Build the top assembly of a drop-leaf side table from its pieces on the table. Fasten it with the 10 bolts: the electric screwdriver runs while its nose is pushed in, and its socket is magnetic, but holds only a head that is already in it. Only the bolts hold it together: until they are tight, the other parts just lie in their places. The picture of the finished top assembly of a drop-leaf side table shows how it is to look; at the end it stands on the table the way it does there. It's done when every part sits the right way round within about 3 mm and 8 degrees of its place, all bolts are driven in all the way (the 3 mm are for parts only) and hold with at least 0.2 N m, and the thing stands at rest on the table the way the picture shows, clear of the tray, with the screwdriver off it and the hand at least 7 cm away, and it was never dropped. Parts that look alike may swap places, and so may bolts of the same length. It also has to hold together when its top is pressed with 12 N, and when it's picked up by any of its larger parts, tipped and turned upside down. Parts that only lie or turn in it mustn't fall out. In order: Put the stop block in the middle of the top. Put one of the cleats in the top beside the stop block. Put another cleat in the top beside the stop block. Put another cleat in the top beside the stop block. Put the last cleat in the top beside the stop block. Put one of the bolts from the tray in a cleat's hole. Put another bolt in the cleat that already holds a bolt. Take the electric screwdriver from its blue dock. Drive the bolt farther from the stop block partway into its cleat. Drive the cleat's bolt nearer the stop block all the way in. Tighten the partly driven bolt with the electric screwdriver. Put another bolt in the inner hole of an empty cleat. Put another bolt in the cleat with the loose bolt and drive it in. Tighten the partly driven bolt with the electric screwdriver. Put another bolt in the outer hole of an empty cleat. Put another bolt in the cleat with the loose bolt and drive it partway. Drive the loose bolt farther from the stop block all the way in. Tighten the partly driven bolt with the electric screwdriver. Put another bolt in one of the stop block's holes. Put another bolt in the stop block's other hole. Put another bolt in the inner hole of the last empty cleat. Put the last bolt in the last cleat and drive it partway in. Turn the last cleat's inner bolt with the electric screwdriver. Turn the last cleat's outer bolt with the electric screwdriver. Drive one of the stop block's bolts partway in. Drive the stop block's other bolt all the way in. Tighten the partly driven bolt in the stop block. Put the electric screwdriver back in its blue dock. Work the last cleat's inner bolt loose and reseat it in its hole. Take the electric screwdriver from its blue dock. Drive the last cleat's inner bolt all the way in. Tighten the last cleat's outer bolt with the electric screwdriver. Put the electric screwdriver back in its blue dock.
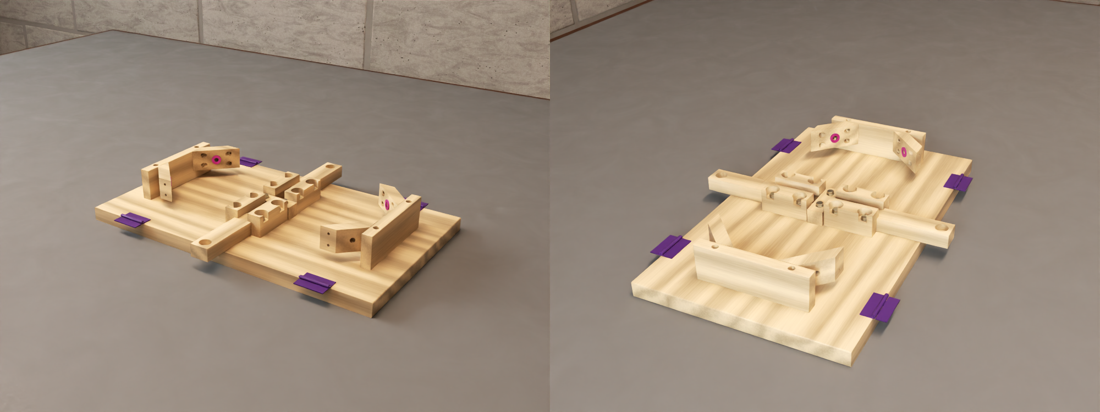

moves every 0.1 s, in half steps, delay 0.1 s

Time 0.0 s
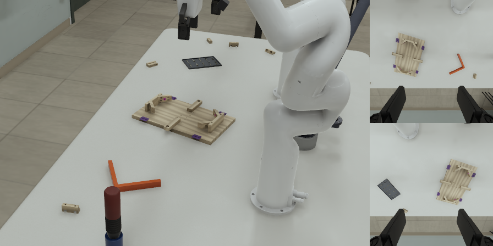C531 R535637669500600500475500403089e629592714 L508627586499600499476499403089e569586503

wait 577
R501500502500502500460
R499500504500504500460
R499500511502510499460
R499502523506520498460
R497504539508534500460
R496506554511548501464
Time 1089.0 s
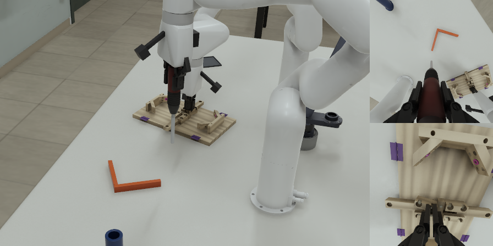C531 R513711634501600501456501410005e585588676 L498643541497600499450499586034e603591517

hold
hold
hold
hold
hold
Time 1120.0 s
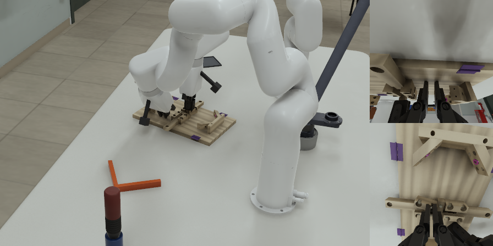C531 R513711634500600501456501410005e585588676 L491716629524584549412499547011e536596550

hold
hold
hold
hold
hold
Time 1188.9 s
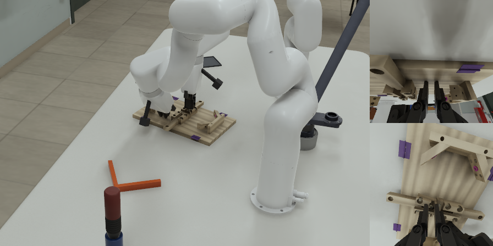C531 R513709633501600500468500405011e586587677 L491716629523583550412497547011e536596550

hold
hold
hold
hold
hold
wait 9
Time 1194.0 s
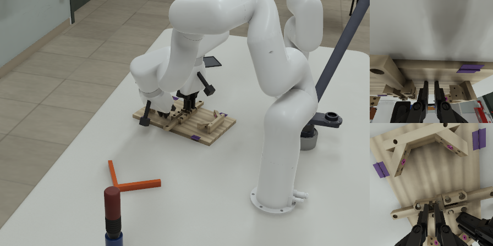C531 R513711634500600500425500434011e585587676 L491716629523583550412497547011e536596550

hold
hold
hold
hold
hold
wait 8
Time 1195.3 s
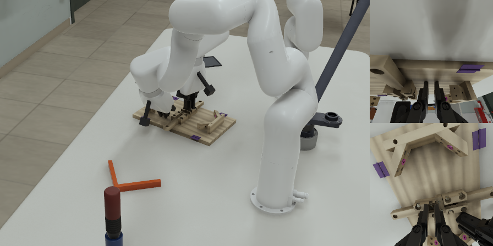C531 R513711634500600500425500434011e585587676 L491716629523583550412497547011e536596550

hold
hold
hold
hold
hold
hold
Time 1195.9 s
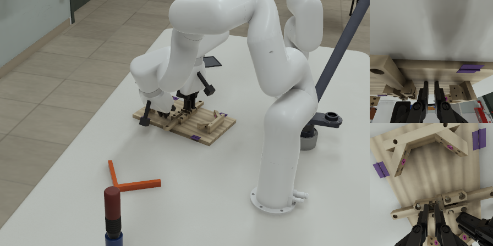C531 R513711634500600500425500434011e585587676 L491716629523583550412497547011e536596550

hold
hold
hold
hold
hold
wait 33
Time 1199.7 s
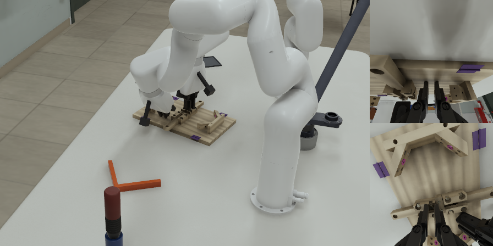C531 R513711634500600500425500434011e585587676 L491716629523583550412497547011e536596550

hold
R502502499
R499504498
R499508498
hold
R500506500
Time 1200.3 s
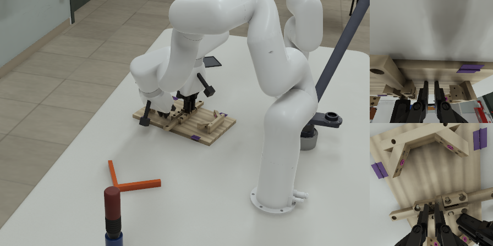C531 R513712634500600500425500434011e585588676 L491716629523583550412497547011e536596550

hold
R500504500
hold
R500502500
hold
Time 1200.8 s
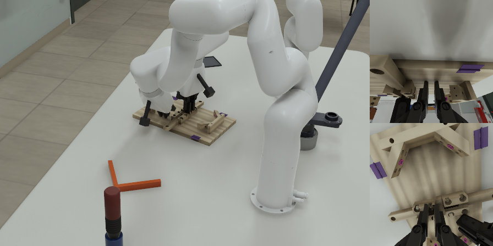C531 R513712634500600500425500434011e584588676 L491716629523583550412497547011e536596550

hold
hold
hold
hold
hold
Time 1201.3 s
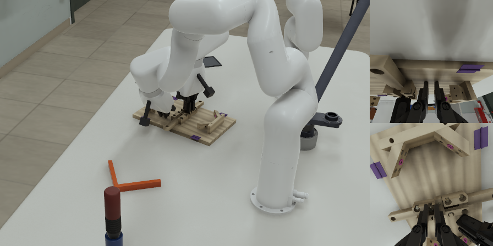C531 R513712634500600500425500434011e584588676 L491716629523583550412497547011e536596550

hold
hold
hold
hold
hold
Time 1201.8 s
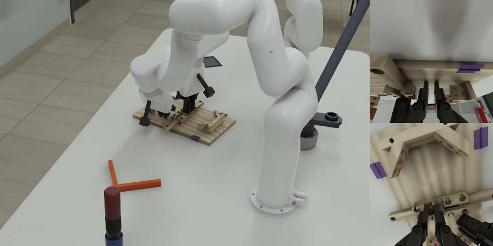C531 R513712634500600500425500434011e584588676 L491716629523583550412497547011e536596550

hold
hold
hold
hold
hold
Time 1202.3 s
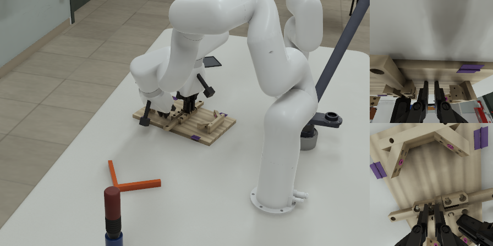C531 R513712634500600500425500434011e584588676 L491716629523583550412497547011e536596550

hold
R500502500500500500489
hold
hold
hold
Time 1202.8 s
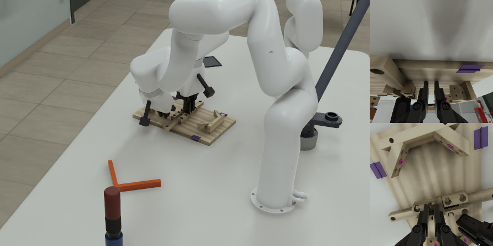C531 R513712634500600500425500434006e584588676 L491716629523583550412497547011e536596550

hold
hold
hold
hold
hold
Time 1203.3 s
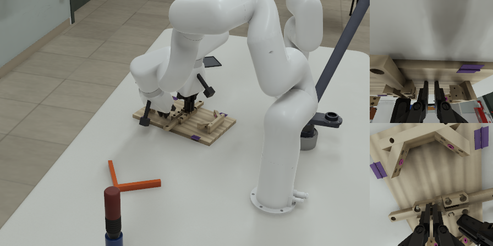C531 R513712634500600500425500434005e584588676 L491716629523583550412497547011e536596550

hold
hold
hold
hold
hold
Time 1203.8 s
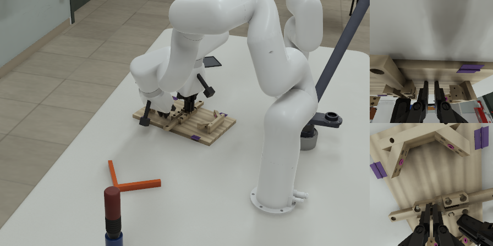C531 R513712634500600500425500434005e584588676 L491716629523583550412497547011e536596550

hold
hold
hold
hold
hold
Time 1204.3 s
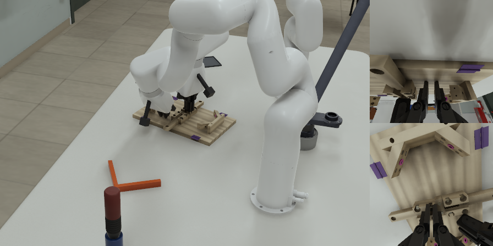C531 R513712634500600500425500434005e584588676 L491716629523583550412497547011e536596550

hold
hold
hold
hold
hold
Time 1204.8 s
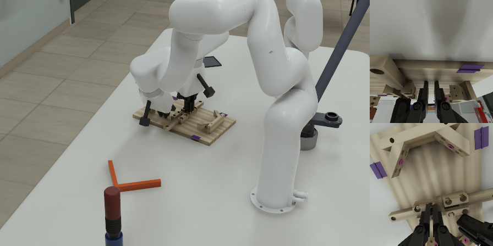C531 R513712634500600500425500434005e584588676 L491716629523583550412497547011e536596550

hold
hold
hold
hold
hold
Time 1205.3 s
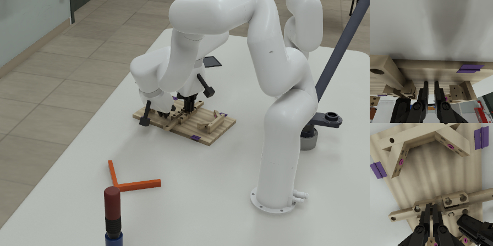C531 R513712634500600500425500434005e584588676 L491716629523583550412497547011e536596550

hold
hold
hold
hold
hold
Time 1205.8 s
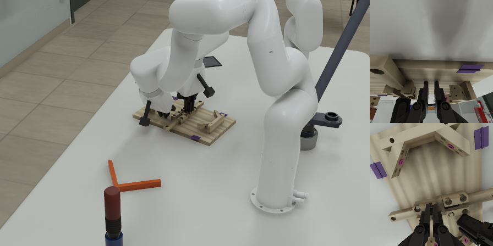C531 R513712634500600500425500434005e584588676 L491716629523583550412497547011e536596550

hold
hold
hold
hold
hold
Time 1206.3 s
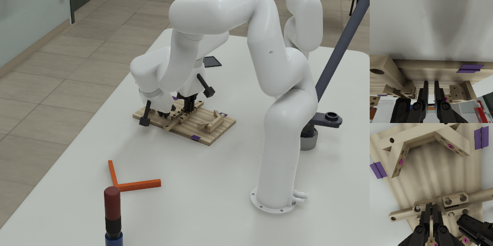C531 R513712634500600500425500434005e584588676 L491716629523583550412497547011e536596550

hold
hold
hold
hold
hold
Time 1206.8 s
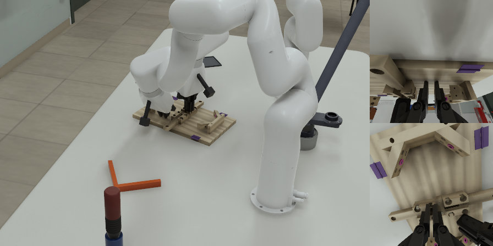C531 R513712634500600500425500434005e584588676 L491716629523583550412497547011e536596550

hold
hold
hold
hold
hold
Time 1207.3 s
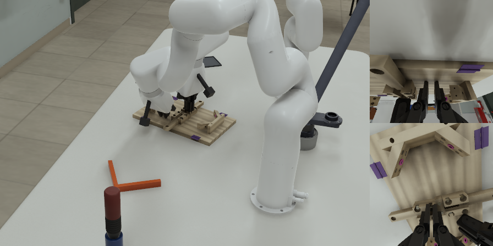C531 R513712634500600500425500434005e584588676 L491716629523583550412497547011e536596550

hold
hold
hold
hold
R502502499498500501500
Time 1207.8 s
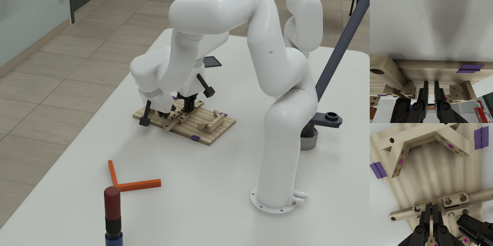C531 R513712634500600500425500434005e584588676 L491716629523583550412497547011e536596550

R502500499496500501500
R501500502497500503500
R500500500497500503500
hold
R501498502496500501500
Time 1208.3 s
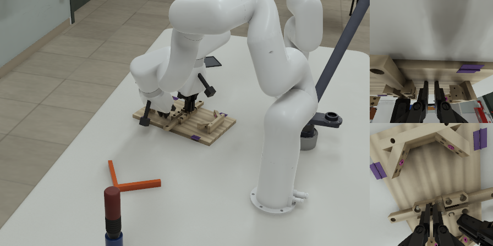C531 R513712634499600497425497434005e585588676 L491716629523583550412497547011e536596550

R501498502496500501500
R501498502497500503500
R501500502497500503500
hold
R501498502496500501500
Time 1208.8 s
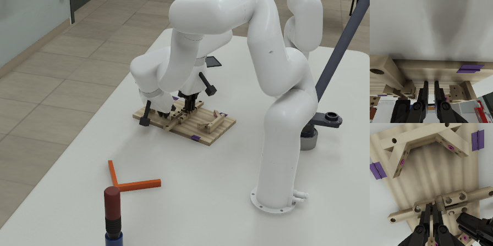C531 R513712634497600494425494434005e587587677 L491716629523583550412497547011e536596550

hold
R501500502496500501500
hold
hold
hold
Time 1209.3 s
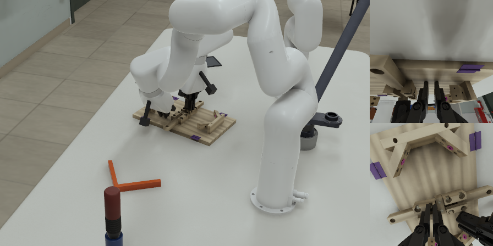C531 R513712634496600492425492434005e588587677 L491716629523583550412497547011e536596550

hold
hold
hold
hold
hold
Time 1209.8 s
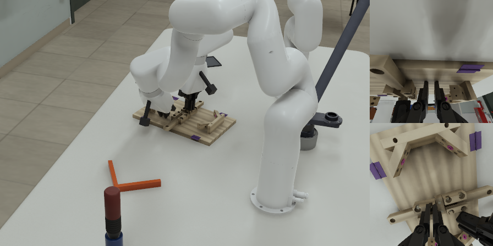C531 R513712634496600492425492434005e588587677 L491716629523583550412497547011e536596550

hold
hold
hold
hold
hold
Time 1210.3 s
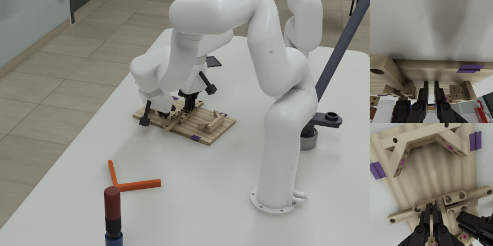C531 R513712634496600492425492434005e588587677 L491716629523583550412497547011e536596550

hold
hold
hold
hold
hold
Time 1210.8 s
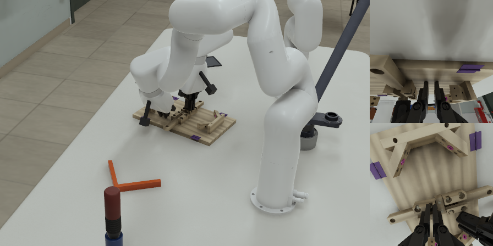C531 R513712634496600492425492434005e588587677 L491716629523583550412497547011e536596550

hold
hold
hold
hold
hold
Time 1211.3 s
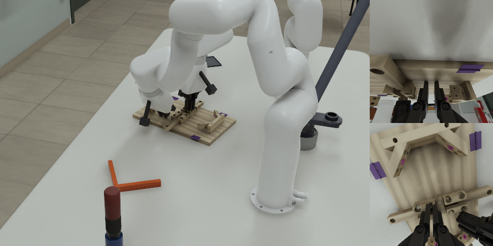C531 R513712634496600492425492434005e588587677 L491716629523583550412497547011e536596550

hold
hold
hold
hold
hold
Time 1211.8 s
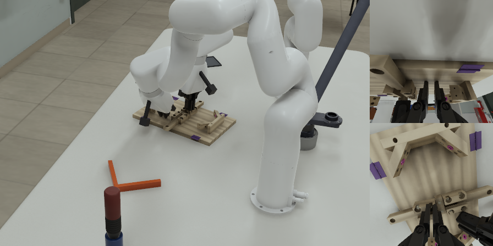C531 R513712634496600492425492434005e588587677 L491716629523583550412497547011e536596550

hold
hold
hold
hold
hold
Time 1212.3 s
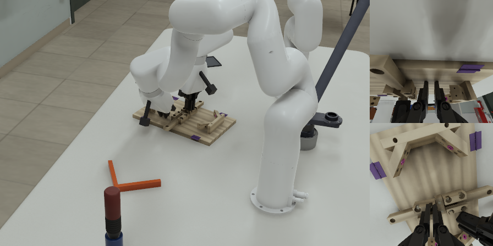C531 R513712634496600492425492434005e588587677 L491716629523583550412497547011e536596550

hold
hold
hold
hold
hold
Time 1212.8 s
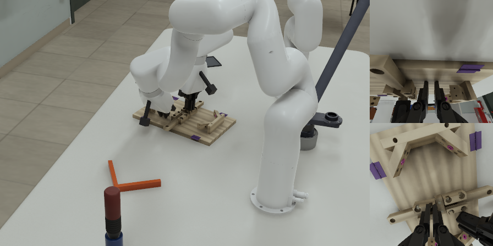C531 R513712634496600492425492434005e588587677 L491716629523583550412497547011e536596550

hold
hold
hold
hold
hold
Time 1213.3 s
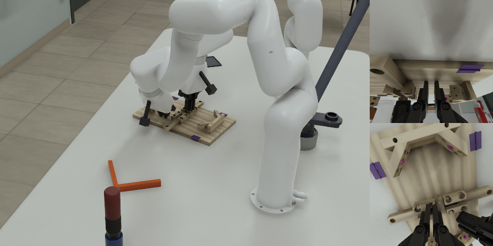C531 R513712634496600492425492434005e588587677 L491716629523583550412497547011e536596550

hold
hold
hold
hold
hold
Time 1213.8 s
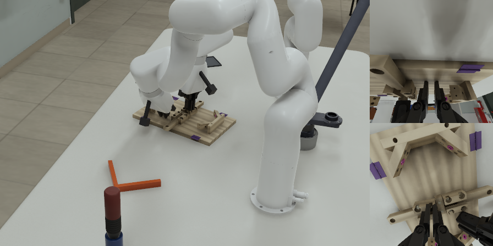C531 R513712634496600492425492434005e588587677 L491716629523583550412497547011e536596550

hold
hold
hold
hold
hold
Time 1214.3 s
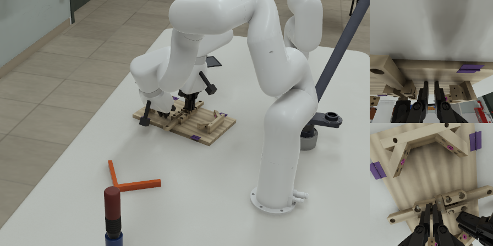C531 R513712634496600492425492434005e588587677 L491716629523583550412497547011e536596550

hold
hold
hold
hold
hold
